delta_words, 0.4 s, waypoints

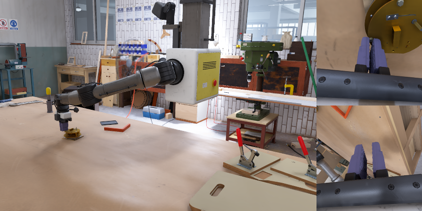R -15 292 2045, -29 80 -53, 73 54 43, 14. L -551 499 1565, -1 100 -1, 74 0 -67, 5. Base. Camera 557, 0 22 98, 100 -1 0

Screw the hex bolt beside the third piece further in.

R right 0 tipaway 0 L left 2 up 1 away 2 cw 13 close 3 B500501500
